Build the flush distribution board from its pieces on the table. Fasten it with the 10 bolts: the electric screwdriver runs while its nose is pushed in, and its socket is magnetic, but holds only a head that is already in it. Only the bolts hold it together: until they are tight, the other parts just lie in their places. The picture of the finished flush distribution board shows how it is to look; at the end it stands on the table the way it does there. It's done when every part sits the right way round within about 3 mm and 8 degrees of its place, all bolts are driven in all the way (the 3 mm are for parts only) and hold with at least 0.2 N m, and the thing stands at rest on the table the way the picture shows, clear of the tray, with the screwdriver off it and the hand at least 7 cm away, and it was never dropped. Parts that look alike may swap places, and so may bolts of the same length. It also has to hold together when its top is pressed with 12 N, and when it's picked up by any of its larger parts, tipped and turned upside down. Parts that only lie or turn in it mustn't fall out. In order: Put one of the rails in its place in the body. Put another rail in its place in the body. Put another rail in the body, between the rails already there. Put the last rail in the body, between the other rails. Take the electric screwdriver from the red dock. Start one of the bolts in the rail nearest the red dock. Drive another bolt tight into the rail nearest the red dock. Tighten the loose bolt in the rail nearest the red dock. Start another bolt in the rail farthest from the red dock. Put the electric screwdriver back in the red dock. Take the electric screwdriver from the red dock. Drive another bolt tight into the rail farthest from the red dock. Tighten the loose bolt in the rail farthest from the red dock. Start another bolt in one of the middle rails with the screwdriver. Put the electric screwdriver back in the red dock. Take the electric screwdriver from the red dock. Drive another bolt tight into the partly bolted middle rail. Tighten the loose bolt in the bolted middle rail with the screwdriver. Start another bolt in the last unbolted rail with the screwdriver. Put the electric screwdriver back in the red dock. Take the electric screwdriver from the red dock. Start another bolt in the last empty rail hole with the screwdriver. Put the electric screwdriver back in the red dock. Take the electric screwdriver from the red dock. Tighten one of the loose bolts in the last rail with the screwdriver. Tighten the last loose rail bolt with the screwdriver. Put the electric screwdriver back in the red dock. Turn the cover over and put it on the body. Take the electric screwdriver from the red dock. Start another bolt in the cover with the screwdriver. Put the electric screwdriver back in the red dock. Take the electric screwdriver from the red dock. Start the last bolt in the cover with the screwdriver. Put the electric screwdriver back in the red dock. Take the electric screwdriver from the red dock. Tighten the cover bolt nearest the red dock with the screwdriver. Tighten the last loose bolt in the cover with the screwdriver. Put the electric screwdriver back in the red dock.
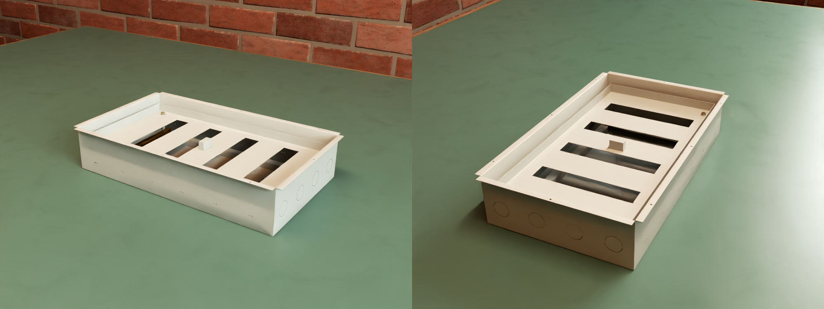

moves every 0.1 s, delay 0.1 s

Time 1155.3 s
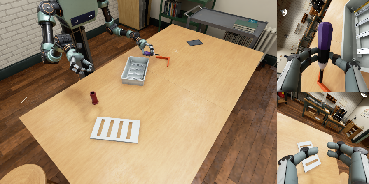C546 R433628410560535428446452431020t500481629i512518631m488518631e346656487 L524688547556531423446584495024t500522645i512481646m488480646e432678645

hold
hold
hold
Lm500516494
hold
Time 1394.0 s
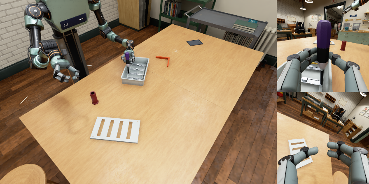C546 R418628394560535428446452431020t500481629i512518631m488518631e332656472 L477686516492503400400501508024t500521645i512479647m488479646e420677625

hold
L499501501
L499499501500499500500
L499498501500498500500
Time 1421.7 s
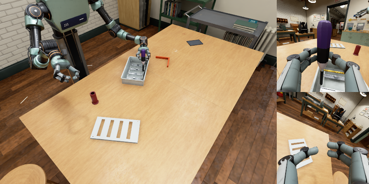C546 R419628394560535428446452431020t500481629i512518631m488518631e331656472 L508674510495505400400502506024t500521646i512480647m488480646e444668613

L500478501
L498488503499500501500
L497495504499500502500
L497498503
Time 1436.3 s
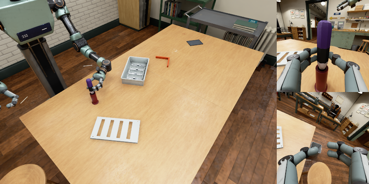C546 R362628352560535428446452431020t500481629i512518631m488518631e275656429 L420684439467504406406501533024t500521646i512480647m488480646e380666546

L499504502
L499504502
L499503501i500518493
Lt500477490i500518494m500516494
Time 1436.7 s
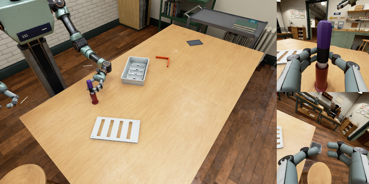C546 R362628351560535428446452431020t500481629i512518631m488518631e275656429 L420687439467504406406501533024t500521646i512480647m488480646e380666545

L499500501t500482493i500514496m500513496
Lt500493498i500506499m500505499
Lt500501500i500499500m500499500
Lt500502500i500498500m500498500
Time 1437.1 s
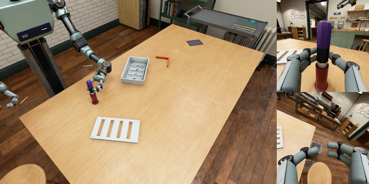C546 R362628352560535428446452431020t500481629i512518631m488518631e275656429 L420687438467504406406502533026t500521646i512479647m488479646e381665545

Lt500503500i500497500m500497500
Lt500503500m500497500
hold
Lt500502500i500499500m500499500
Lt500503499i500497499m500499500
Lt500510499i500490499m500491500
Lt500509500
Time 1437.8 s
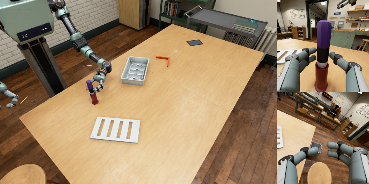C546 R362628352560535428446452431020t500481629i512518631m488518631e275656429 L420687438467504406406501533034t500526646i512475647m488475646e381665545

hold
hold
hold
Lt500503500i500497500m500496500
Lt500506500i500494500m500494500
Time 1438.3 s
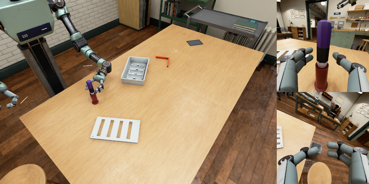C546 R362628352560535428446452431020t500481629i512518631m488518631e275656429 L420687438467504406406501533052t500535646i512466646m488466646e381665545

hold
hold
hold
hold
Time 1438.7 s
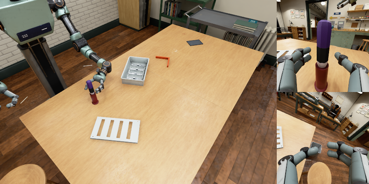C546 R362628352560535428446452431020t500481629i512518631m488518631e275656429 L420687438467504406406501533063t500541646i512460646m488461646e381665545

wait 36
L500498503
L501498506
L503499512
L505498519
L507497524
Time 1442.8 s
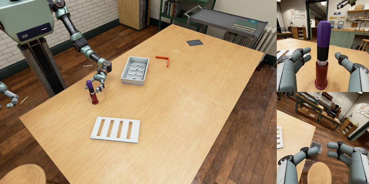C546 R362628351560535428446452431020t500481629i512518631m488518631e275656429 L421687441467505406406501533063t500541646i512460646m488461646e381666547

L508497527
L507497525
L505498519
L503499511
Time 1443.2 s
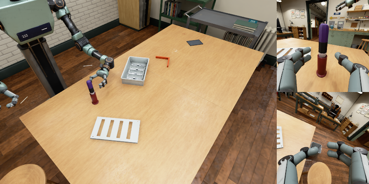C546 R362628352560535428446452431020t500481629i512518631m488518631e275656429 L425686451467505406406501533063t500541646i512460646m488461646e381669555

L501499505
hold
hold
hold
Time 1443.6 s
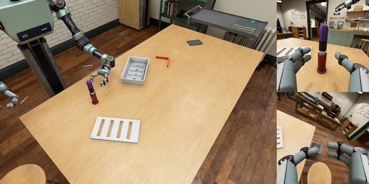C546 R362628352560535428446452431020t500481629i512518631m488518631e275656429 L425686454467504406406501533063t500541646i512460646m488461646e382669557

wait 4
B500500501
B502500507
B504500517
B506500528
B508500538
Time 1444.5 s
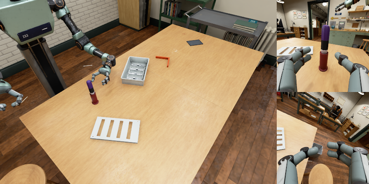C546 R369628353563535430448452429020t500481629i512518631m488518631e278656428 L429686458470504405405501530063t500541646i512460646m488461646e382669559

B511499546
B513499555
B514500563
B515500569
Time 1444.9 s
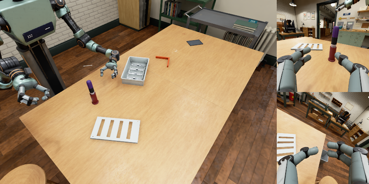C546 R401628363572535441460452422020t500481629i512518631m488518631e297656424 L444686476485504401401501515063t500541646i512460646m488461646e382669567

B516500572
B517500576
B518500578
B518500579
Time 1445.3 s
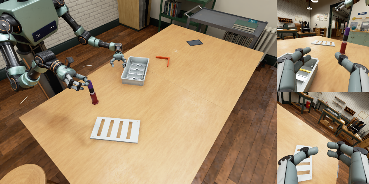C546 R444628388584535458478452415020t500481629i512518631m488518631e329656423 L461686507508504400400501492063t500541646i512460646m488461646e380669582

B517500575
B517500575
B516500570
B514500564
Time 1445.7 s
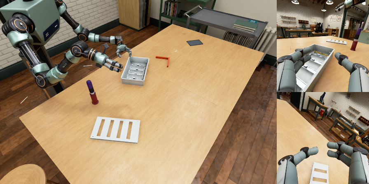C546 R482628421591535479498452412020t500481629i512518631m488518631e362656429 L471686542531504405405501469063t500541646i512460646m488461646e374669596

B512500557
B511500549
B509500540
B507500531
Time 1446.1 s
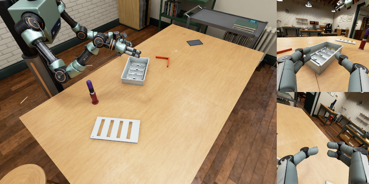C546 R503628451593535494513452413020t500481629i512518631m488518631e385656439 L472686568546504411411501454063t500541646i512460646m488461646e368669605

B504500520
B502499510
hold
hold
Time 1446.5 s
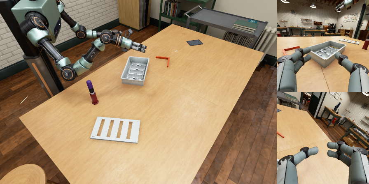C546 R509628461594535499518452414020t500481629i512518631m488518631e394656444 L472686576551504414414501449063t500541646i512460646m488461646e365669609

hold
hold
hold
hold
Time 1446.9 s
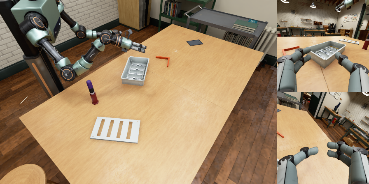C546 R509628461594535499518452414020t500481629i512518631m488518631e394656444 L472686576551504414414501449063t500541646i512460646m488461646e365669609

hold
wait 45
Lt500502501i500498501m500498501
Lt500510502i500490502m500490502
Lt500522502i500478502m500480502
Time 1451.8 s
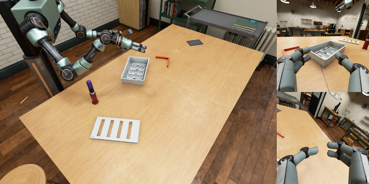C546 R509628461594535499518452414020t500481629i512518631m488518631e394656444 L472686575551504414414501449066t500542646i512459647m488459647e365669609

Lt500527501i500475501m500471500
Lt500525498i500476498m500478499
Lt500514498m500485498
Lt500507498i500492498m500493498
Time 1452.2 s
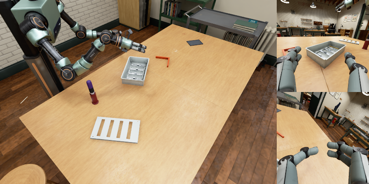C546 R509628461594535499518452414020t500481629i512518631m488518631e394656444 L472686575551504414414501449123t500572647i512431648m488431648e365669609

Lm500496499
hold
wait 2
Lt500499500
hold
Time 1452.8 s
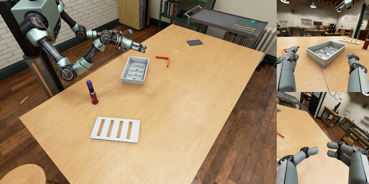C546 R509628461594535499518452414020t500481629i512518631m488518631e394656444 L472686575551504414414501449126t500575646i512426647m488426647e365669609

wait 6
R499501500499499501500
R499505499497498502500
R498512497493496504500i500501500m500501500
R497522494488493507500
